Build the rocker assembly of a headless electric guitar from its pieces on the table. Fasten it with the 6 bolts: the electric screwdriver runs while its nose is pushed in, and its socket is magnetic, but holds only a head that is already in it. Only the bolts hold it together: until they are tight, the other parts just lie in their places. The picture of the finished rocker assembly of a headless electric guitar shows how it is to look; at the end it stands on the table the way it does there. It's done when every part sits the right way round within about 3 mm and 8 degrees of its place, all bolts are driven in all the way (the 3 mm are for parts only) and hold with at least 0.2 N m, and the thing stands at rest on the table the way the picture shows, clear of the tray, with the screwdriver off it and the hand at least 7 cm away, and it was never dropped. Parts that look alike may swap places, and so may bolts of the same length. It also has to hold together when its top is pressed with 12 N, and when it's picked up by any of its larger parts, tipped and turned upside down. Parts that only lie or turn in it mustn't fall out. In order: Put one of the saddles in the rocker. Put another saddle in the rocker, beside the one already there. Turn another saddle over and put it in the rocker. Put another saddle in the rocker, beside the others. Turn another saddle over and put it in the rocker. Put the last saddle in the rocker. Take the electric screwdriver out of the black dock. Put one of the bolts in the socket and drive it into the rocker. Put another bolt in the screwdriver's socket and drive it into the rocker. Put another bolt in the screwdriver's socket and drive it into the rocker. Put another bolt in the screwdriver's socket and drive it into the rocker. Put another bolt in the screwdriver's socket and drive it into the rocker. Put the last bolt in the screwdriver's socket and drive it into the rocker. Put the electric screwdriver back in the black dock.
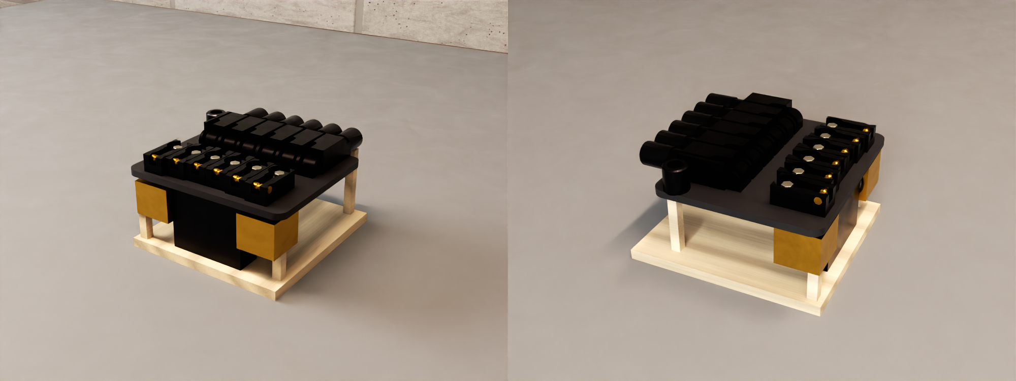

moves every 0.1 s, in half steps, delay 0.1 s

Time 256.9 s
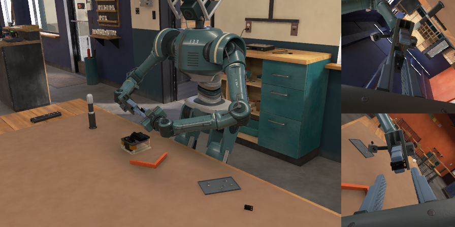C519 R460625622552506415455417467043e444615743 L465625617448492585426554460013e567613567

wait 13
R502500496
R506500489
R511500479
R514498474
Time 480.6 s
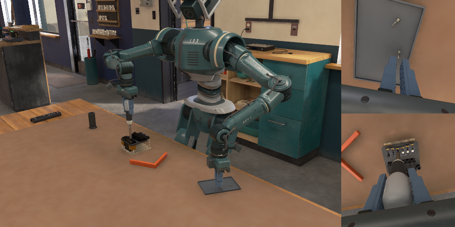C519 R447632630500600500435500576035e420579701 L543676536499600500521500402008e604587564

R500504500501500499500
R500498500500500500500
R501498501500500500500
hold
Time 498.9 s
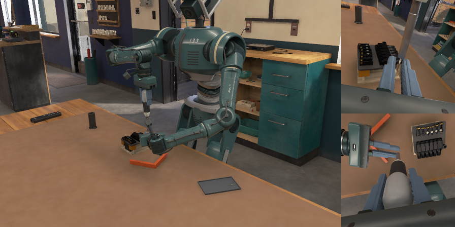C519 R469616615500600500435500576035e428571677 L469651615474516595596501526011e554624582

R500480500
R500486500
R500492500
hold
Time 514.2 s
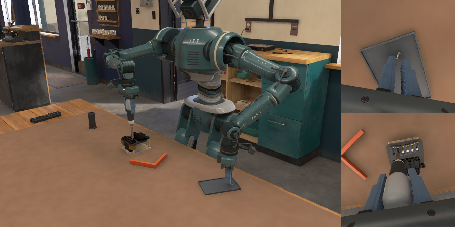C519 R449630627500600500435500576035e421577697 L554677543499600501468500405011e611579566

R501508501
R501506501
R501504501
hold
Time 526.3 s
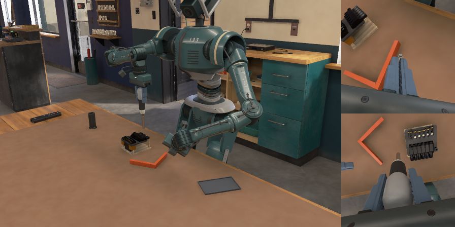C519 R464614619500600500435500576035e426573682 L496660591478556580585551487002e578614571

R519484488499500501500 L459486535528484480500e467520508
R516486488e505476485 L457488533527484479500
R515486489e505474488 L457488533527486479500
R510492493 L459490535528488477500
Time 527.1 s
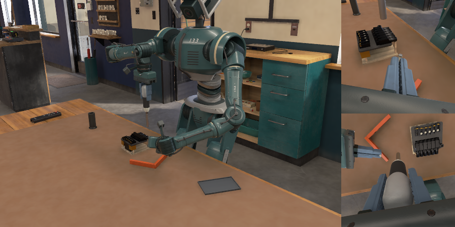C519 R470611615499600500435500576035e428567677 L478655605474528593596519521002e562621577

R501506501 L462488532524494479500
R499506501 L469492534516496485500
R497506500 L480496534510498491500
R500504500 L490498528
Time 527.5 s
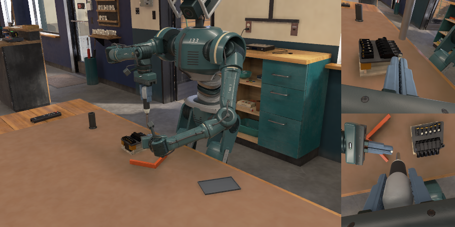C519 R470613615499600500435500576035e428568677 L471653612474517595597502526002e555623581

R501502501 L495498518
L497500508
hold
hold
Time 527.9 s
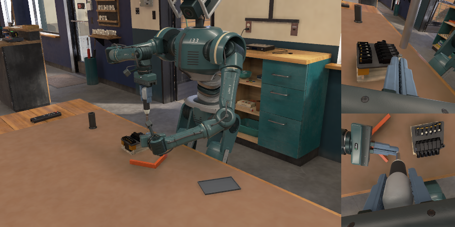C519 R470613615499600500435500576035e428568677 L470653615474517595597501526002e554624583

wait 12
R500502500
R500508500
R500512500
R500512497
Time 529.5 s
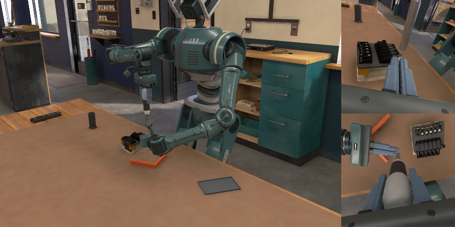C519 R470615615499600500435500576035e428569677 L470653615474517595597501526002e554624583

R500510497
R501508499 L500498500
R500506500
R500508500
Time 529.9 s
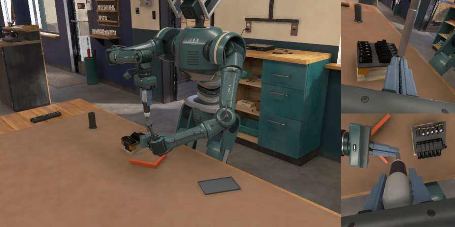C519 R470617615499600500435500576035e428570677 L470653615474517595597501526002e554624583

R500510500 L499496501503500500500
R500510500
R501510501
R501512501
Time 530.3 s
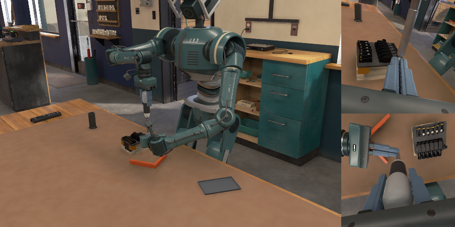C519 R470618615500600500435500576035e428571677 L470653615474517595597500526001e554624583

R501514501
R500512500 L500496500
hold
hold
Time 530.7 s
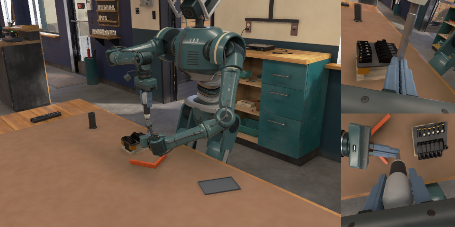C519 R470619615499600500435500576035e428571677 L470653615474517595597500526001e554624583

R500504503
R500502503
R499500501
R499498501
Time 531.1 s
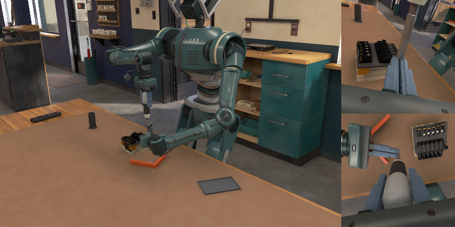C519 R470618615499600500435500576035e428571677 L470653615474517595597500526002e554624583

hold
hold
hold
hold
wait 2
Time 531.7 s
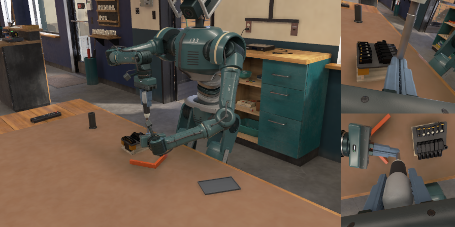C519 R469618615500600500435500576035e428571677 L470653615474516595597500526001e554624583

hold
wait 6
L500498500500500500514
L500498500500500500510
hold
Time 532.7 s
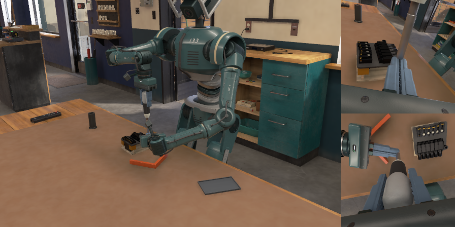C519 R469618615500600500435500576035e428571677 L470653615474517595597500526003e554624583

hold
R501498499 L500500500501500501500
R501494499
R500490500
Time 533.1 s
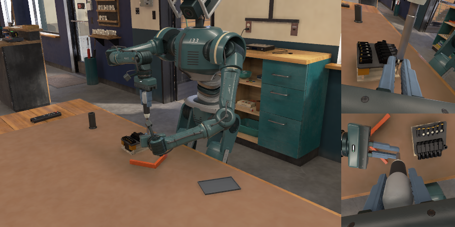C519 R470618615499600500435500576035e428571677 L470653615474516595597501526011e554624583

R500482500
R500476500
R500478500
R500484500
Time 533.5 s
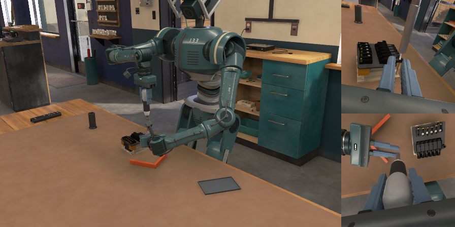C519 R470615615500600500435500576035e428570677 L470653615474516595597501526011e554624583

hold
R500496500
hold
hold
hold
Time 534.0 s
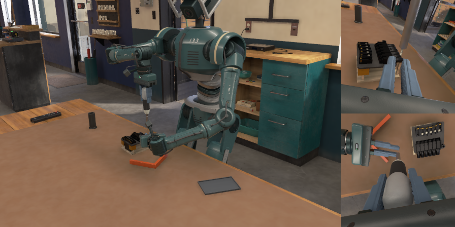C519 R469613615499600500435500576035e428569677 L470653615474516595597501526011e554624583

hold
hold
hold
hold
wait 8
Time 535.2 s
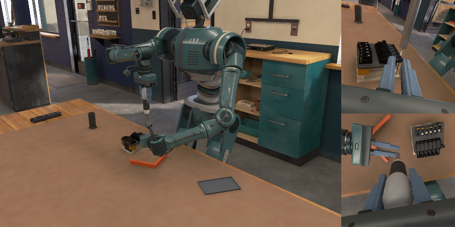C519 R469613615499600500435500576035e428569677 L470653615474516595597501526011e554624583

hold
hold
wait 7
R499498501 L501500499
R493500504 L503498494
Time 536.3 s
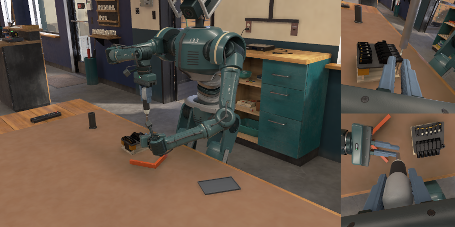C519 R469613615499600500435500576035e428569677 L470653615474516595597501526011e554624583

R485502508 L505496488499500499540
R471506516e486496526 L513488475496500498540
R458508522 L523476466490500498540
R448510529 L536462465483500496540
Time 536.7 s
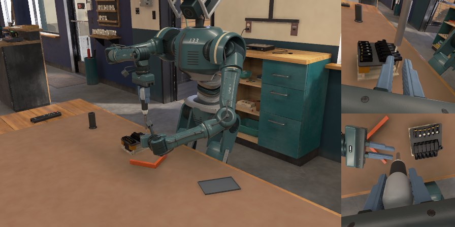C519 R466614617499600500435500576035e427569680 L471652613474517595597500526020e555623581

R445512531 L544454468479500495540
R450516529 L539460478482500495532
R462524524 L525472488489500497500
R475532517 L512486495496500498500
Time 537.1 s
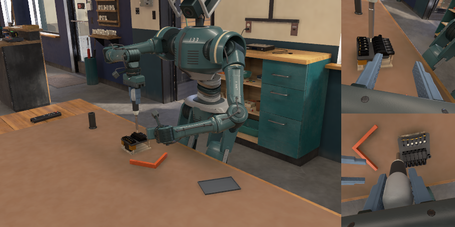C519 R455617623500600499435500576035e422570690 L479643606475531592596501526056e565618574

R487534509
R494534503
R496528501
R499522501
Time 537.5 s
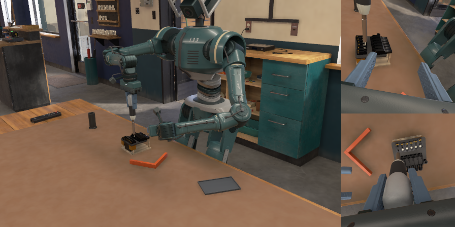C519 R452625625499600500435500576035e421574694 L480642606475533591596501526070e567617573

R501516501
R503508500
R501504499
hold
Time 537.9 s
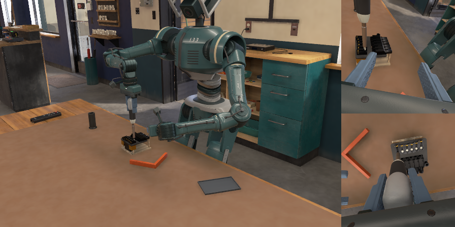C519 R451629625499600500435500576035e422576694 L480642606475533591596501526070e567617573

hold
hold
L501500501
hold
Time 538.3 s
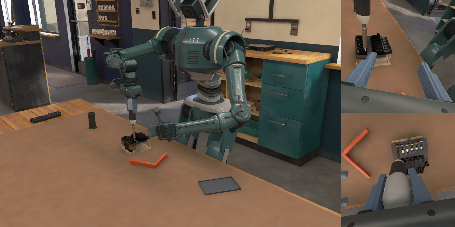C519 R451629625499600500435500576035e422576694 L480642606475533591596501526070e567617573

hold
hold
hold
hold
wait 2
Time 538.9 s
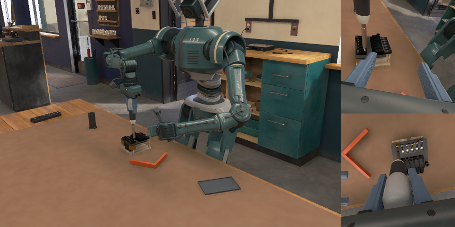C519 R452629625499600500435500576035e422576694 L480642606475533591596501526070e567617573

hold
hold
hold
hold
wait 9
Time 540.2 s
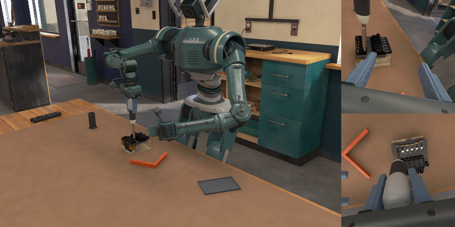C519 R452629625499600500435500576035e422576694 L480642606475533591596501526070e567617573

hold
hold
hold
hold
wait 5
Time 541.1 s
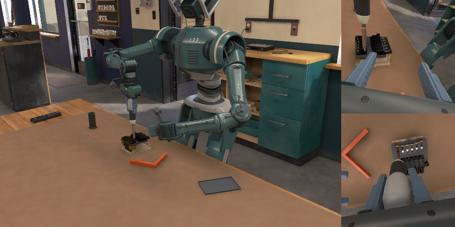C519 R452629625499600500435500576035e422576694 L480642606475533591596501526070e567617573

hold
hold
hold
hold
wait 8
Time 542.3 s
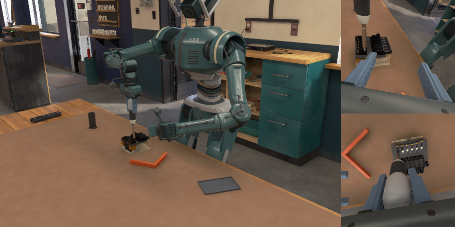C519 R452629625499600500435500576035e422576694 L480642606475533591596501526070e567617573

hold
hold
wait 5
R500500503
R500502503
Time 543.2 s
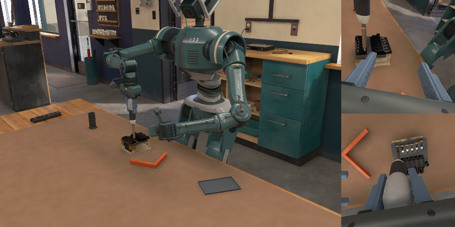C519 R452629625499600500435500576035e422576694 L480642606475533591596501526070e567617573

R499504501
R499506499
R499508499
R500506500
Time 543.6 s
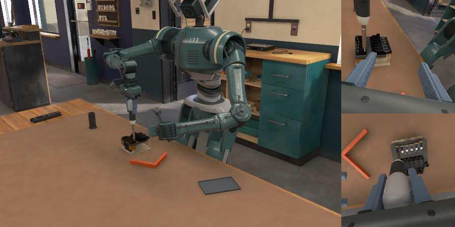C519 R451630625499600500435500576035e422576695 L480642606475533591596501526070e567617573

R500498500
hold
hold
hold
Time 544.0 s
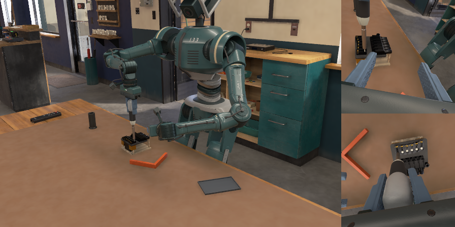C519 R451630625499600500435500576035e422577694 L480642606475533591596501526070e567617573

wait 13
R500496500
hold
R501498499
R501502499
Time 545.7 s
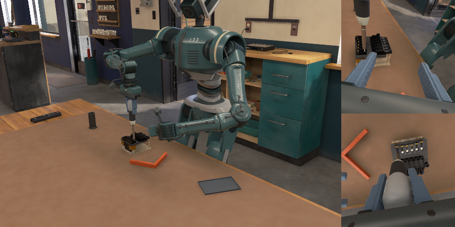C519 R451630625499600500435500576035e422576694 L480642606475533591596501526070e567617573

R500506500
R500508500
R500508500
R501506499
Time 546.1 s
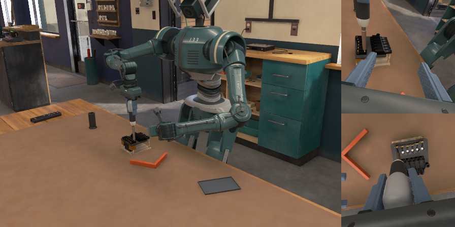C519 R451631625500600500435500576035e422577694 L480642606475533591596501526070e567617573

R501504499
R501504499
R500498500
hold
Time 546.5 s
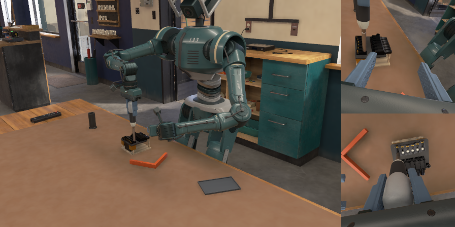C519 R452632625499600500435499576035e422578694 L481642606475533591596501526070e567617573

hold
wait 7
R500502500
R500508500
R500512500
